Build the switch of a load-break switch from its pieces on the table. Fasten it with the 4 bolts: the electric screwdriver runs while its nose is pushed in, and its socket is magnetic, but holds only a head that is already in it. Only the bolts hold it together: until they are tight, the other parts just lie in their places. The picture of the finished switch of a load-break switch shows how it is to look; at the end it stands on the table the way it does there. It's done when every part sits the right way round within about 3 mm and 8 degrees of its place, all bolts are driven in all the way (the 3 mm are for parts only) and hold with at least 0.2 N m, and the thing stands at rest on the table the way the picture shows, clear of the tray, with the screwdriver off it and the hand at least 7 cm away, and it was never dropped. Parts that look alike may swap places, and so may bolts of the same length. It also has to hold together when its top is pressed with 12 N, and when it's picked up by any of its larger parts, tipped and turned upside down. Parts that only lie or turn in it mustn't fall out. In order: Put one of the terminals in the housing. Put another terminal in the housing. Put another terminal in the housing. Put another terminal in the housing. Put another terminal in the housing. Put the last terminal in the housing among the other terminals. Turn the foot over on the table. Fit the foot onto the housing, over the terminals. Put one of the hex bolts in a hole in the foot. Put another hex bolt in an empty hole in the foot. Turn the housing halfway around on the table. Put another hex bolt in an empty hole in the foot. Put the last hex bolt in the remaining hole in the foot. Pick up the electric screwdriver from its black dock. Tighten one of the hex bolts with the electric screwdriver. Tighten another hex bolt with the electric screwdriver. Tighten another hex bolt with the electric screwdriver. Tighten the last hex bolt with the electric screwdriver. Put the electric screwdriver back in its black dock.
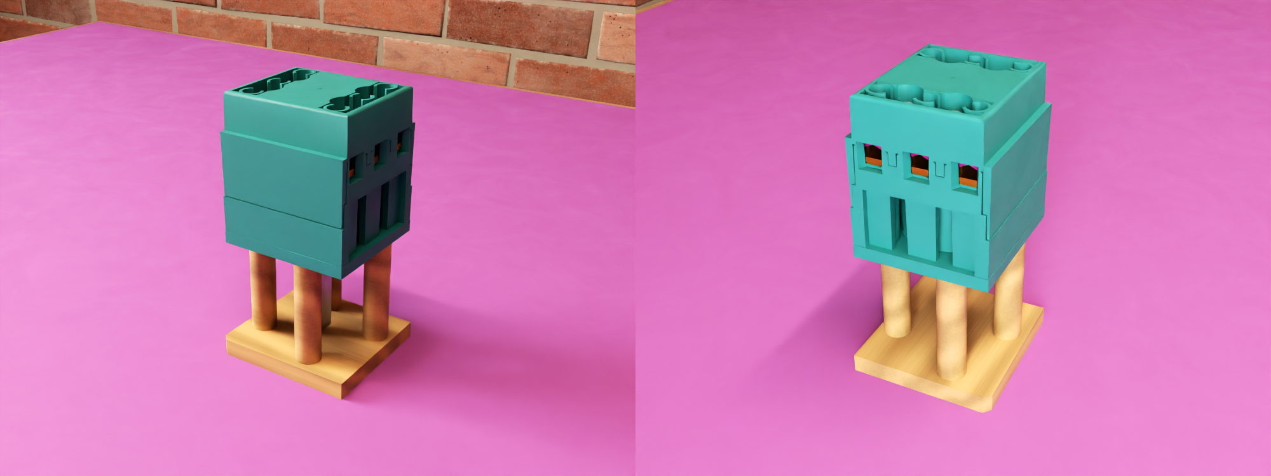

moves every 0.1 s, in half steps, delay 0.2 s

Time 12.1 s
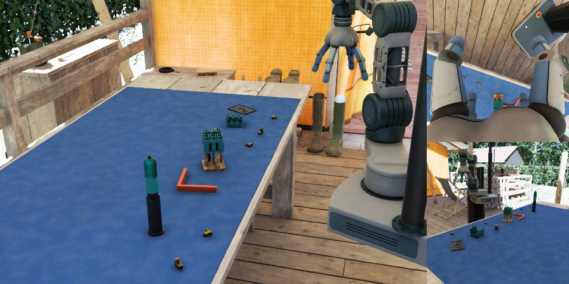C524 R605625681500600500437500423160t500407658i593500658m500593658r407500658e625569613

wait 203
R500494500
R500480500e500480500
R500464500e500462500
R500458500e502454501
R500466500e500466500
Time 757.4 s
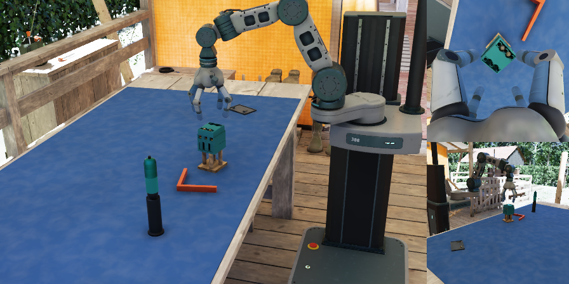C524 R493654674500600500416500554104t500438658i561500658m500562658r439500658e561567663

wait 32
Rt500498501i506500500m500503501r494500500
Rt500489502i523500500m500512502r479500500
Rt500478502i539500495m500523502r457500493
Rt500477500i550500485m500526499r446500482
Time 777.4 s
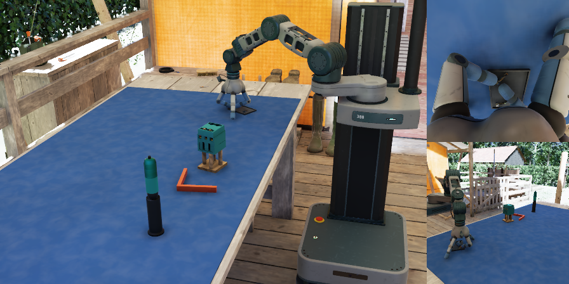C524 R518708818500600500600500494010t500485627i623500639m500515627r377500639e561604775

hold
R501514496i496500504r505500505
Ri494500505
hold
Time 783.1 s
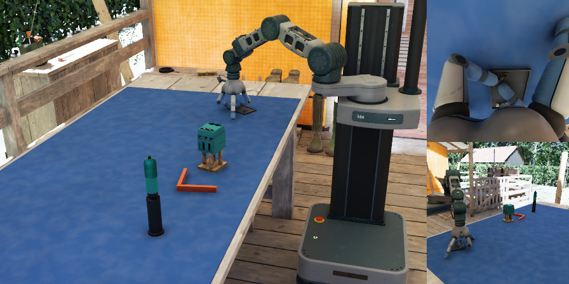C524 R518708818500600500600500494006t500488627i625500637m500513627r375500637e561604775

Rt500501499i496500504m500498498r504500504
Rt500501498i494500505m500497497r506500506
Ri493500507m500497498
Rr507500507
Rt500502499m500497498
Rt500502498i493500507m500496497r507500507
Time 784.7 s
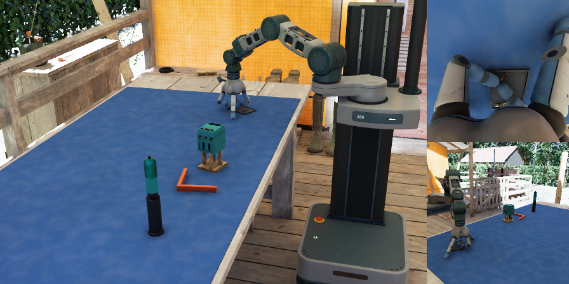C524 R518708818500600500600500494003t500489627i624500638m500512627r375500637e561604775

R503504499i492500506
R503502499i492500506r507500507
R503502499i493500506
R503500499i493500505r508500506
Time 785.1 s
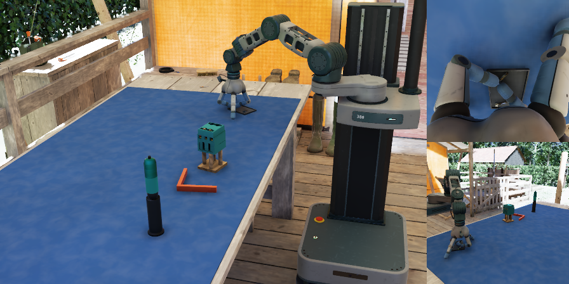C524 R518708818500600500600500494003t500489627i623500639m500512627r376500638e561604775

R503498499i493500505r508500506
R503496499i493500505
R501494498i493500505r507500505
R501490498i493500505m500495496r507500505
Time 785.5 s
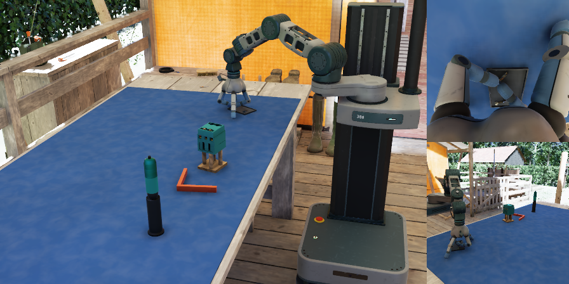C524 R518707818500600500600500494003t500489627i619500642m500512627r380500642e561603775

R501484498i493500505r507500505
R500480500i493500505r507500505
R498474499i493500504r507500505
R498468499i493500504r507500504
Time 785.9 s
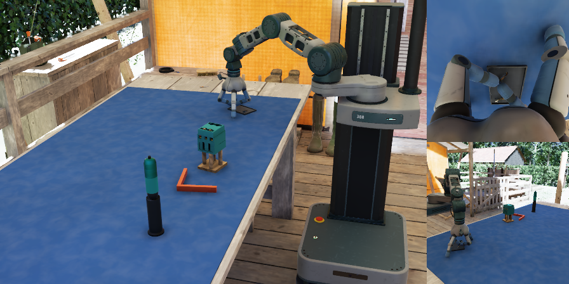C524 R519705818500600500600500494003t500489627i612500647m500512627r388500647e562601774

R501464498i493500504r507500504
R501464498r507500504
R501474498i495500503r507500503
Ri495500503
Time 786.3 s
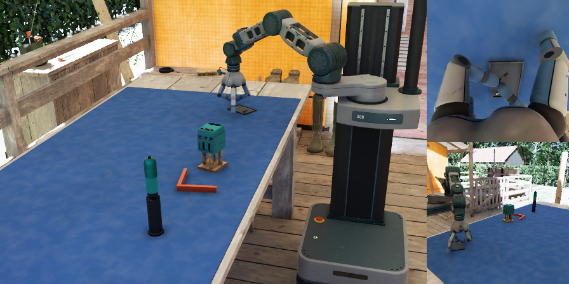C524 R518698818500600500600500494003t500489627i604500652m500512627r396500652e563598773

hold
hold
hold
hold
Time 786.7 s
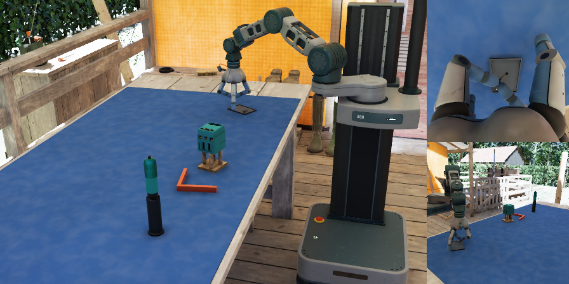C524 R518695818500600500600500494003t500489627i598500656m500512627r403500655e563596772

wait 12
R500490500
R502476501
R502468501
R502470501
R499478502
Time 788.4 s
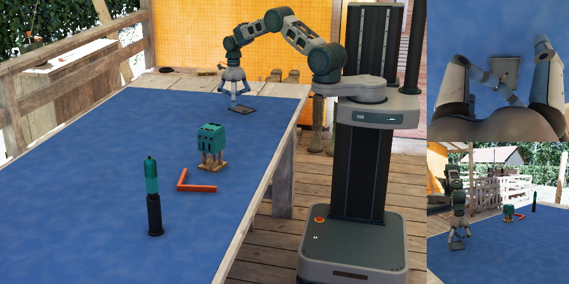C524 R519692818500600500600500494003t500489627i597500656m500512627r403500655e564595772

hold
hold
R500500500
hold
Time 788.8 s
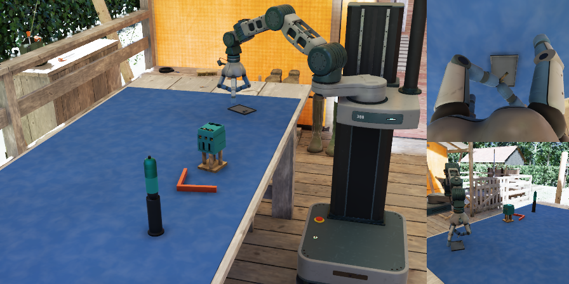C524 R518688818500600500600500494003t500489627i597500656m500512627r403500655e564593771

hold
B507500498
R502500504500502500500 B522500495
R504500505 B535500491
R506500506501502498500 B540500490
R508500510 B534500490
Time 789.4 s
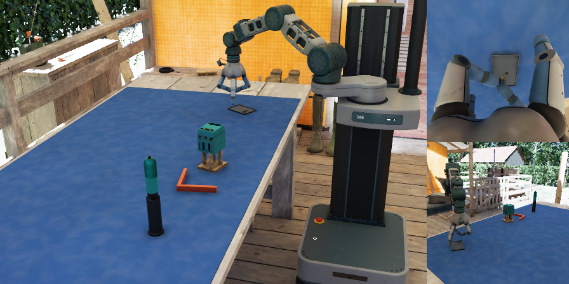C524 R518688816500600500600500493003t500489627i597500656m500512627r403500655e563593768

R506500506500502500500 B520500493
R498498499
R494500494500498500500
R492500487
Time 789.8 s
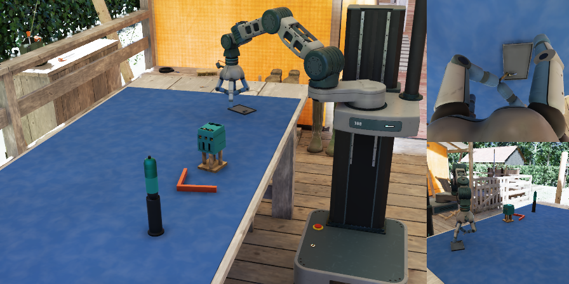C524 R516688807500600500599500489003t500489627i597500656m500512627r403500655e560594758

R492500487500498500500
hold
R500500500
hold
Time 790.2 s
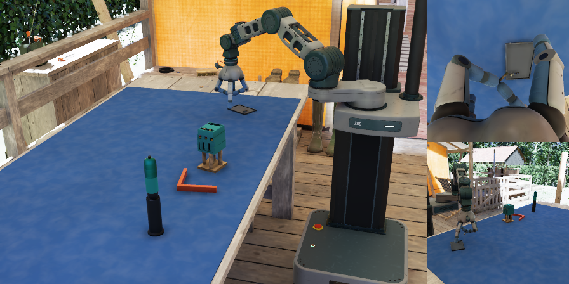C524 R515688805500600500600500490003t500489627i597500656m500512627r403500655e560593756

R502500501
R502500501
hold
hold
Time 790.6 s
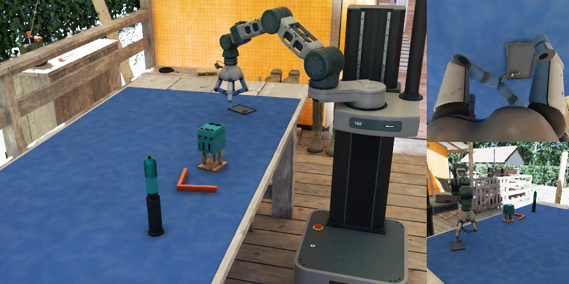C524 R515688805500600500600500491003t500489627i597500656m500512627r403500655e560593756

hold
R500500500500498500500
R498498492500488500500
R496496481500476500500
R492492461500454500500
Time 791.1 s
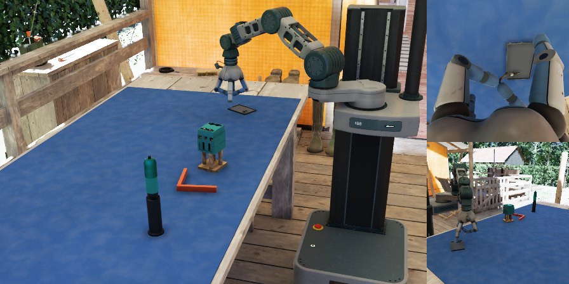C524 R515688805500600500600500492003t500489627i597500656m500512627r403500655e560593756

R489488444500434500500
R489484430500416500500
R488482422500404500500
R487484419500398500500
